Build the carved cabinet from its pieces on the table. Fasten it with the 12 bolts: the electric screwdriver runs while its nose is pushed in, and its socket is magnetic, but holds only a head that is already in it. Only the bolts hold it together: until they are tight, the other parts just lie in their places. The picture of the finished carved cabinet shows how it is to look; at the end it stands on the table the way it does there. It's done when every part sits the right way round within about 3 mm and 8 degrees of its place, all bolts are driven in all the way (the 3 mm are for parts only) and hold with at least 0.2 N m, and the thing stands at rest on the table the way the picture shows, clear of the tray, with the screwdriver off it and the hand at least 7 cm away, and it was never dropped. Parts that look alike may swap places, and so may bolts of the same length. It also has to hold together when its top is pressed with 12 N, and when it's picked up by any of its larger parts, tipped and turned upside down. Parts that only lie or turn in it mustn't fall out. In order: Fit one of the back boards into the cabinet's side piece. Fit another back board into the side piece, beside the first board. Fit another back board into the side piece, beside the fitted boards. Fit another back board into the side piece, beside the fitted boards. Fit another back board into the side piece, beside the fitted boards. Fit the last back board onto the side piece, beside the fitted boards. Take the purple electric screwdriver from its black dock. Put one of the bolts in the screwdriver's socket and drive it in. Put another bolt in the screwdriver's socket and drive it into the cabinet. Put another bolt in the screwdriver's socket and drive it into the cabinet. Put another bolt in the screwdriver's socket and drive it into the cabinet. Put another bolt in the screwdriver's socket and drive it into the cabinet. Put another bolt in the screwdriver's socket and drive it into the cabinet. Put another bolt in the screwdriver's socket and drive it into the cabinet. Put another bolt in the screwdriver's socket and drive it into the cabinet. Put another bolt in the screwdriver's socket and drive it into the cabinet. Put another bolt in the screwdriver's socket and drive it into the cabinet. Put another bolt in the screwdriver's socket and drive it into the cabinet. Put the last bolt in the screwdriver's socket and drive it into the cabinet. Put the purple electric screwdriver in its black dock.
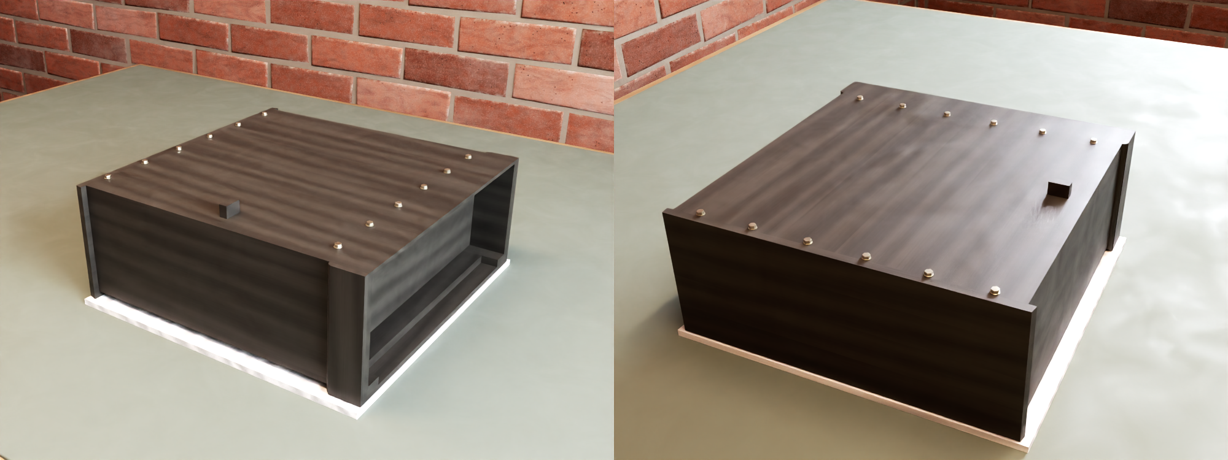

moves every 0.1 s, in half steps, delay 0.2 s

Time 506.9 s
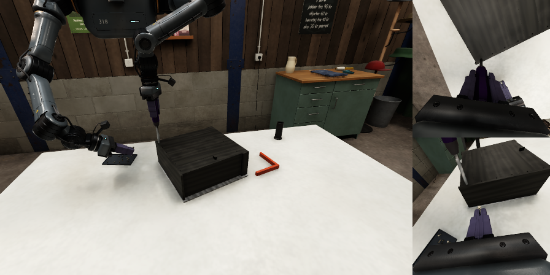C527 R419610439572555542550501413002e330530458 L441578460500600498487498401027e502473478

hold
hold
hold
hold
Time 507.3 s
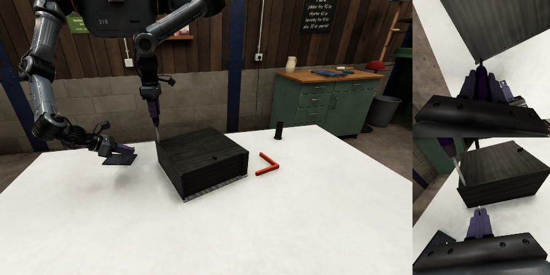C527 R420610438572555542549501413002e332530458 L441578461500600498487498401027e502473478

L500508500
hold
hold
hold
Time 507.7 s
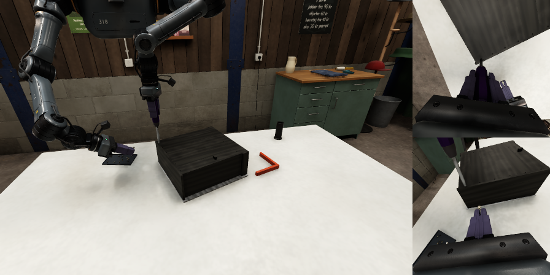C527 R420610438572555542549501413002e332530458 L441579460500600498487498401027e502473478

hold
hold
hold
hold
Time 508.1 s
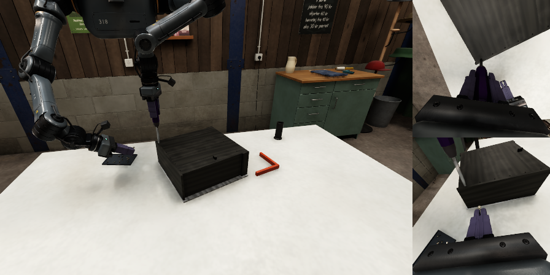C527 R420610438572555542549501413002e332530458 L441579460500600498487498401027e502473478

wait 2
L500502500
L500496500
L500494500
L501492502
L501486502
L502478499e501480497
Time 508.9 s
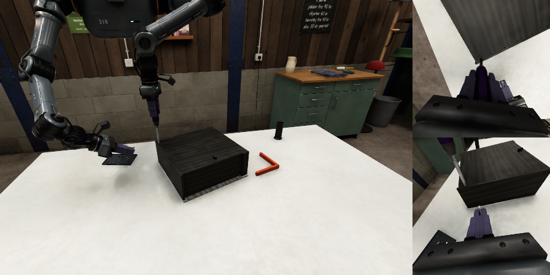C527 R419610438572555542549501413002e332531458 L441578461500600498487498401027e503472478

Re502500499 L501476497
L498476501
R503498497500500500500 L499478498
L501486502
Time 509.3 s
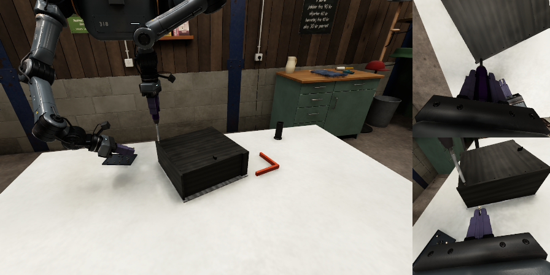C527 R419611438572555541549501413002e331532458 L441575461500600498487498401027e503469478

L500484500
L499488498
L500492500
L500494500
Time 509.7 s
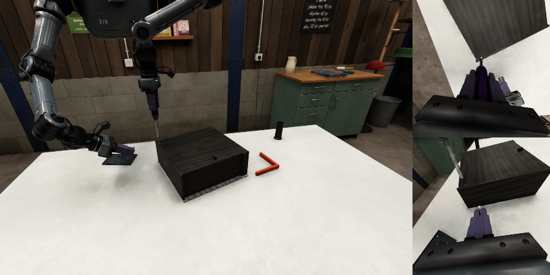C527 R420610438572555542549501413002e332530458 L441570461500600498487498401027e503466478

hold
R500500500
hold
hold
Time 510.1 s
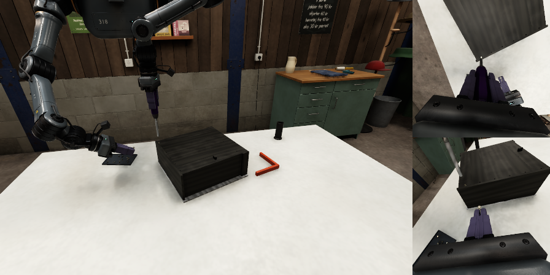C527 R420610438572555542549501413002e332530458 L441569461500600498487498401027e503465478

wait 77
L497494499
L494480494500498500500
L484472482500494500500
L465480463500490500500
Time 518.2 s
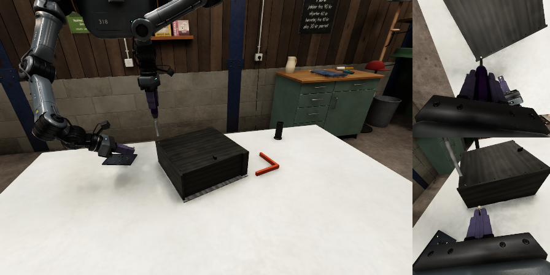C527 R419610438572555542549501413002e332530458 L441568460500600498487498401027e503465478

L449492445500488500500
L436496432500486500500
L436498432498484501500
L445498440498486501500
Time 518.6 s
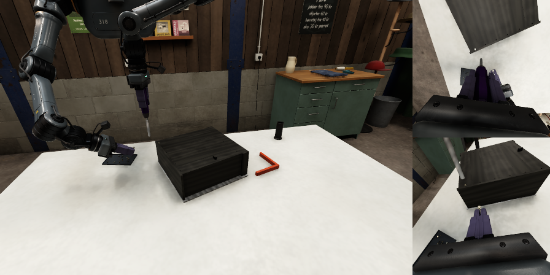C527 R419610438572555542549501413002e332530458 L432565451500600498495498400027e496464473

L457500453500492500500
L471506469500496500500
L484508484
L494504494
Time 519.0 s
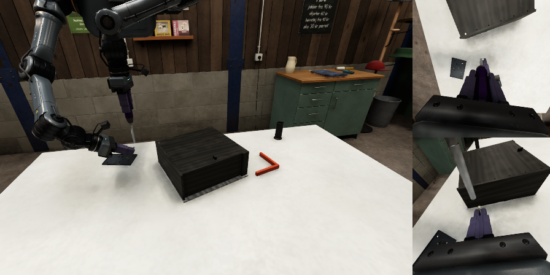C527 R419610438572555542549501413002e332530458 L421565439500600498504498400027e482466467

hold
hold
hold
hold
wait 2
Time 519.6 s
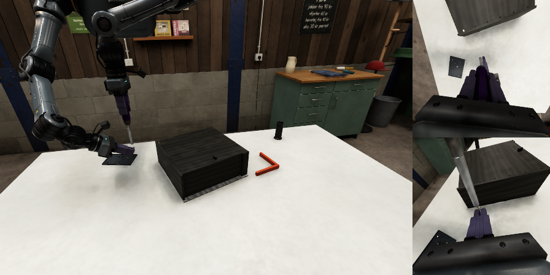C527 R419610438572555542549501413002e332530458 L419566437500600498505498400027e480467466

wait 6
L502500499
L504506499500502500500
L504510499500504500500
L504510499500504500500
R500498500 L504508499500504500500
L502506499500504500500
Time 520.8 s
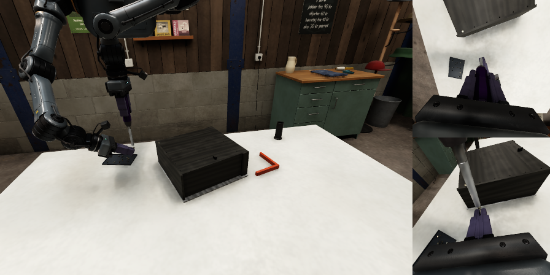C527 R419610438572555542549501413002e332530458 L420568437500600498503498400027e480468467

L502504499
L500504500500502500500
hold
L500502500
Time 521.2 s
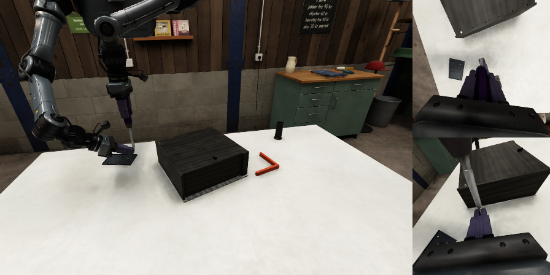C527 R419610438572555542549501413002e332530458 L420569437500600498500498400027e480469467

L500502500
hold
L500500500
hold
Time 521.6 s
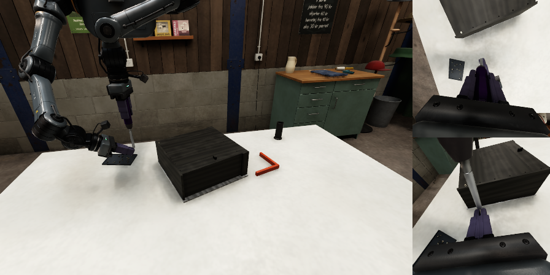C527 R419610438572555542549501413002e332530458 L420570437500600498500498400027e480469467

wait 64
R500500500500500500514
R500500500500500500509
hold
hold
hold
hold
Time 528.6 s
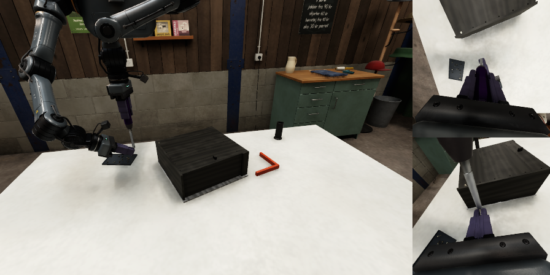C527 R420610438572555542549501413010e332531458 L420570437500600498500498400027e480469467

L500492500
L500482500
L502478499
L507480502
R495504504496498499500 L514486506
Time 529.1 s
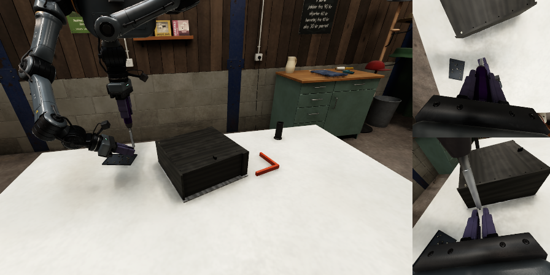C527 R419610439572555542549501413011e332531458 L420569437500600498500498400027e480469467

R483508512489494497500 L525492511e523486507
R474512517475488495500 L533496517
R473516515462482493500 L540498519
R475514514453476492500 L547500523
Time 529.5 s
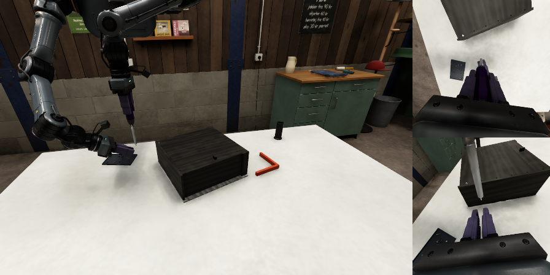C527 R418611440572556541551497414011e330531459 L424566439500600498500498400027e483466468

R479512513447472492500 L552498525
R480512511447470492500 L555500526
R480510511448468494500 L552502525
R480510509446466496500 L549506520
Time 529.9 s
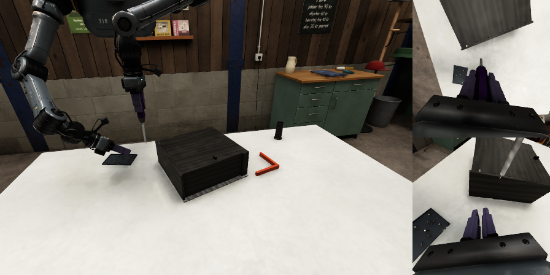C527 R412615443569565532564467431011e318532464 L434566443500600497500497400027e494465472

R480510509446464496500 L540514519
R480512511449464498500e463490502 L528520516e521504512
R480512511450462501500 L515524508
R480510509451462503509 L504522501
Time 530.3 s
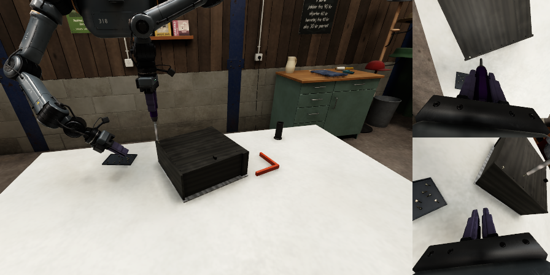C527 R407618444564573521576442470011e309530466 L444568449500600498500498400027e503466478

R482508508453460503500 L502516499
R480510511453458505500 L500510500
R480510509453458505500
R480510509454458507500
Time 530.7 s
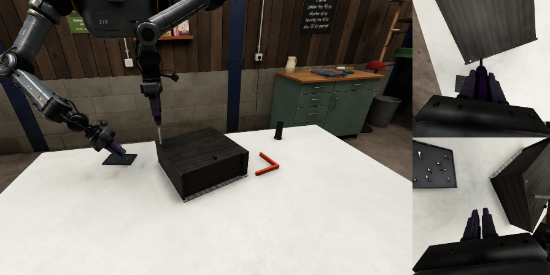C527 R402620446559580511579441517014e303528466 L446573450500600498500498400027e504468478

R480510511455458510500
R480508511458456512500
R480508509458454514500
R480510509460454513500e492488490
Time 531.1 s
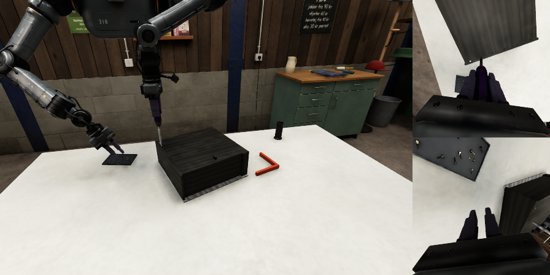C527 R398622448552585499568459560020e299525466 L446573450500600498500498400027e504468478

R480510511461454515500
R478508509461452517500
R478510509464452520500
R480510509465452522500
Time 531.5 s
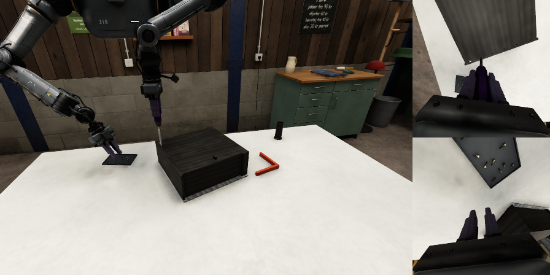C527 R393624449546588489544489589020e297523465 L446573450500600498500498400027e504468478

R480508509465452522500
R478508509468452523500
R478508509468450525500e511492482
R482510508471450526500
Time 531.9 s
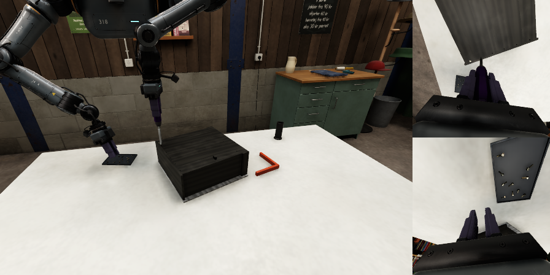C527 R389626451537591480507519598020e297521463 L446573450500600498500498400027e504468478

R482510508471452528500
R478508511474452530500
R479508513476450531500
R480508509477450533500
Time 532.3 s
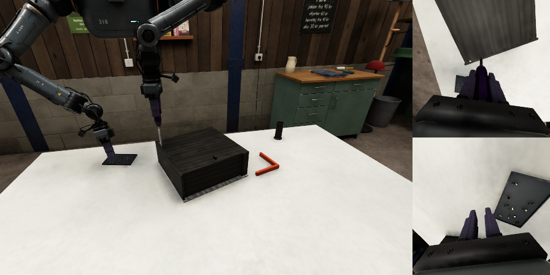C527 R384628453528592471465538586020e300520459 L446573450500600498500498400027e504468478

R480510509478452535500e539496471
R478510509479452534500
R480508509482452535500
R478510509483452539500
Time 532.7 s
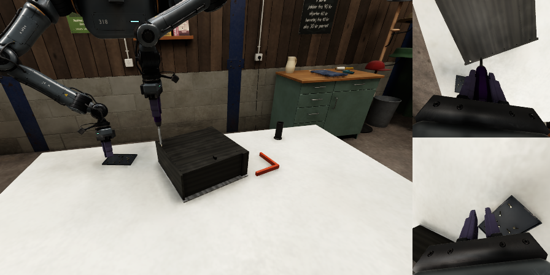C527 R380629455519592464431538561020e306520454 L446573450500600498500498400027e504468478

R478512511485452538500
R475514514488458535500
R470522518492466532500
R472528517495476523500
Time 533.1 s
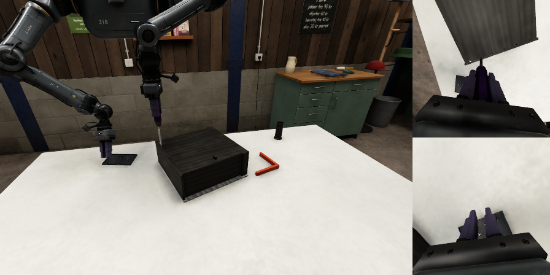C527 R376631457508590457406521525020e316520450 L446573450500600498500498400027e504468478

R485530511497490509500
R495524504
hold
hold
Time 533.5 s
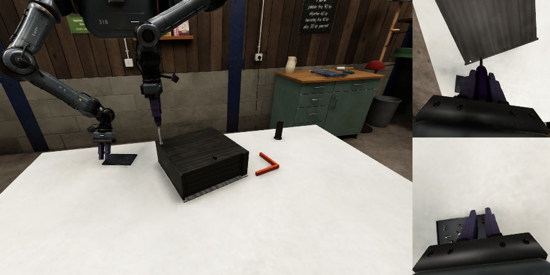C527 R370638461501588452400502501020e323522450 L446573450500600498500498400027e504468478

hold
hold
hold
hold
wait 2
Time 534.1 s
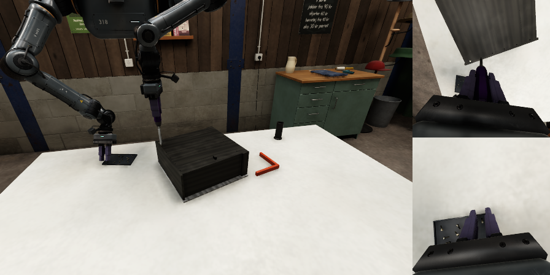C527 R370639461501588452400502502020e323523451 L446573450500600498500498400027e504468478

hold
hold
hold
hold
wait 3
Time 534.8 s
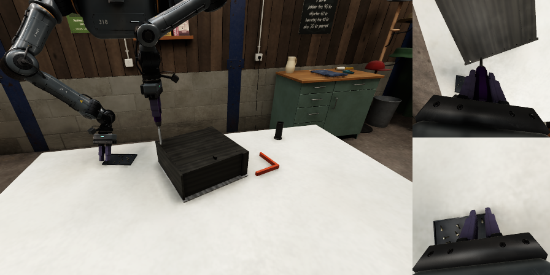C527 R370639461501588452400502502020e323523451 L446573450500600498500498400027e504468478

hold
hold
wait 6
R500500500500500500491
R500502500500498500500 L502500499
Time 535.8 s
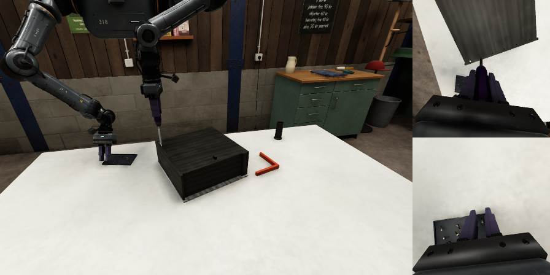C527 R370639461501588452400502502020e323523451 L446573450500600498500498400027e504468478

R502504499 L504502501
R504506499500498500500 L504504501
R503506501 L504504501
R501508502500498500500
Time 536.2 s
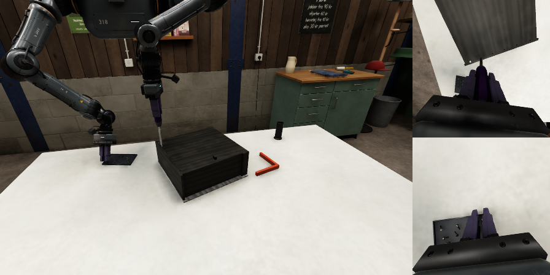C527 R370640461501588452400502501011e324523451 L447574450500600498500498400027e504469478

R501508502 L502502499
R503506501 L502502499
R500506500 L500502500
R500506500 L500502500
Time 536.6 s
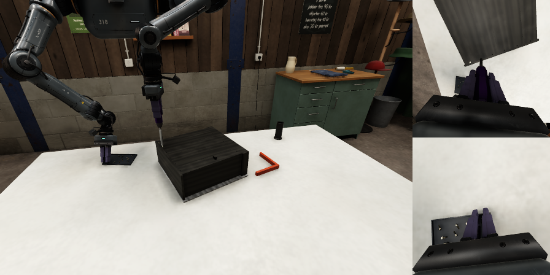C527 R371641462502588452400502500011e325524451 L447575450500600498500498400027e504469479

R500506500 L500504500
R500506500
R500504500 L500502500
R500504500
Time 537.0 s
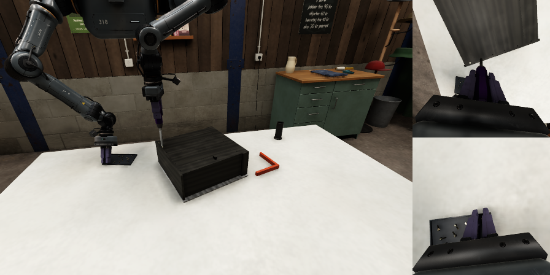C527 R371642462502588452400502500011e326525452 L447576450500600498500498400027e504470479

hold
R500504500501500502489
hold
hold
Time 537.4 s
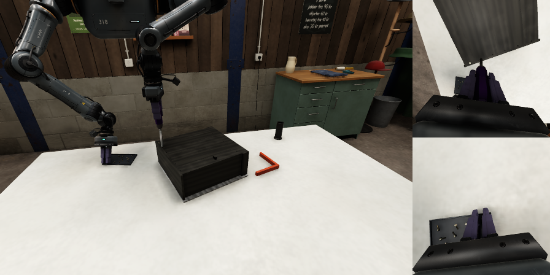C527 R371643462502588452400502500011e326525452 L447576450500600498500498400027e504470479

hold
hold
hold
hold
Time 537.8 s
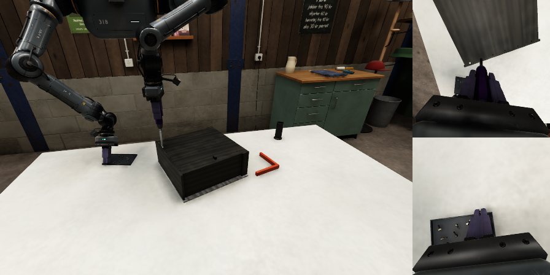C527 R371643462502588452400502500002e326525452 L448576450500600498500498400027e504470479

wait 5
R496502499
R497490497 L500500500
R503470495502500499500 L500504500
R517460488506504492500 L500506500
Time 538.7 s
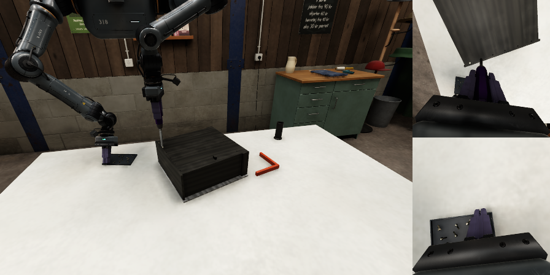C527 R371642462501588452400501500002e326525452 L447576450500600498500498400027e504470479

R531464479511508482500 L500506500
R537470478515512476500 L502510499
R536476482517516474500 L502510499
R533482485519516473500 L500508500
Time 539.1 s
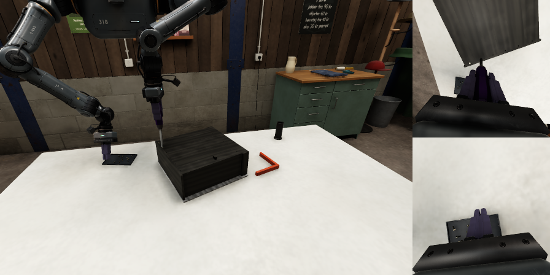C527 R375635459506590456400508503002e321520449 L447577450500600498500498400027e504471479

R533484485523516474500 L501508502
R530484484524518476500
R530484484524518476500e476484497 L500508500
R533484485524516476500
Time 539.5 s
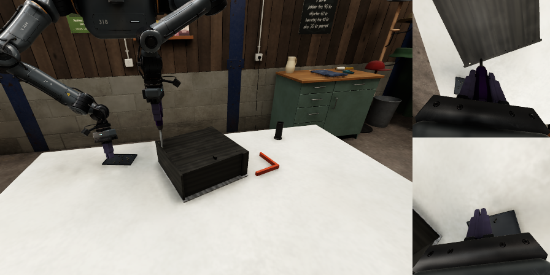C527 R383630455521593470406528521002e313516448 L447578450500600498500498400027e504471479

R532482483524516477500
R532482483527516479500
R532484483527516481500
R532484483528518483500
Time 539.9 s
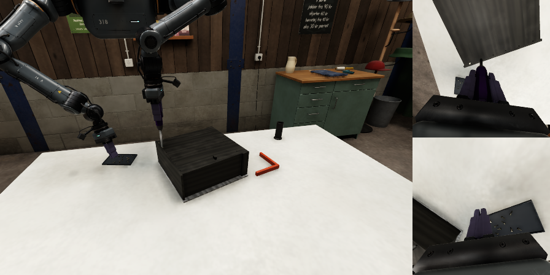C527 R391626451535592484416538539002e309513447 L447578450500600498500498400027e504471478

R533482485528516483500
R532482483530516482500
R532482483530516484500
R530482484531516486500
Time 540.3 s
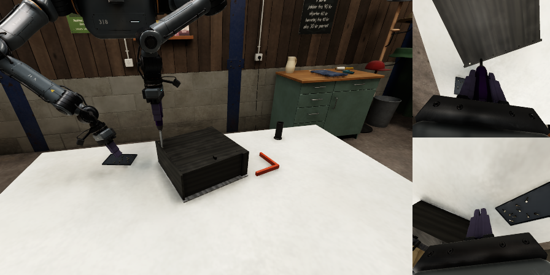C527 R397623448545589497426539555002e307512447 L447578450500600498500498400027e504471478

R533482485531516486500
R531482486532514488500
R530482484532512490500
R530482484534512489500 L500508500
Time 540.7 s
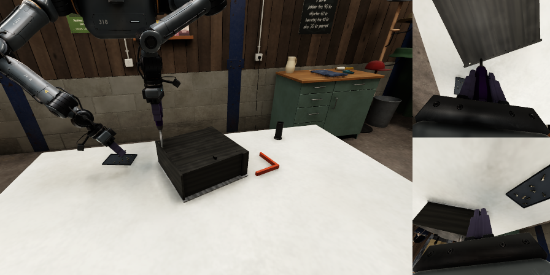C527 R404619444555582512439531573002e309512446 L447578450500600498500498400027e504471478

R530482484535512491500
R530482484531512492500
R532480481527510493500
R530482482522506495500
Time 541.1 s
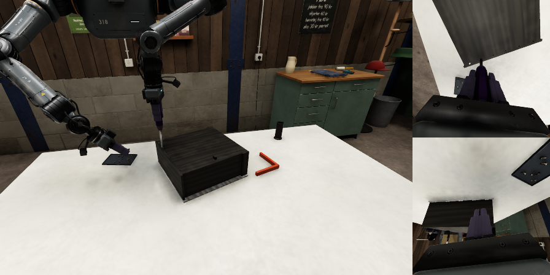C527 R411615441563573526448514584002e315513445 L447578450500600498500498400027e504471478

R529484480512504498500
R519490488506502500500e523492488
R507496496 L500508500
hold
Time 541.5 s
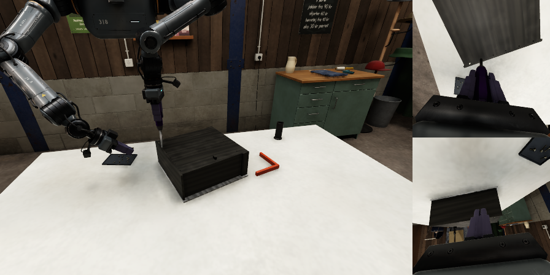C527 R419611436568565534454502589002e322514444 L447578450500600498500498400027e504471478

hold
hold
hold
hold
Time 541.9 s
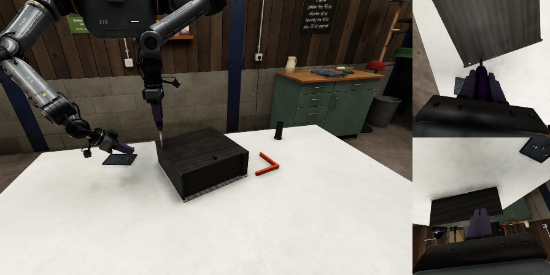C527 R419611436568565534454501589002e323513443 L447578450500600498500498400027e504471478

hold
hold
L500508500
hold
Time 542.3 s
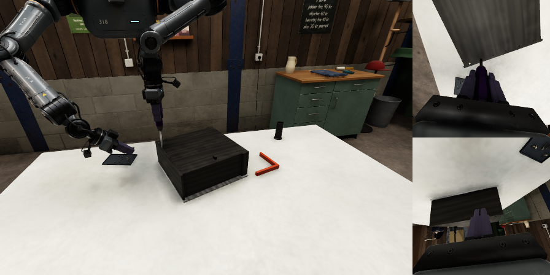C527 R419611436568565534454501589002e323513443 L447578450500600498500498400027e504472478

hold
hold
hold
hold
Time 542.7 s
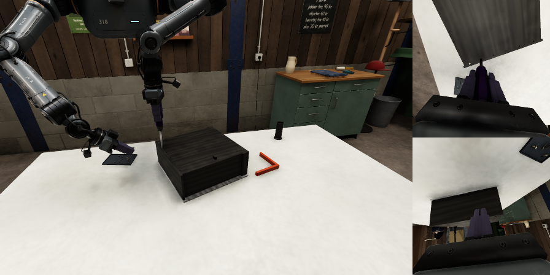C527 R419611436568565534454501589002e323513443 L447579450500600498500498400027e504472478

L501506502
hold
hold
L500508500
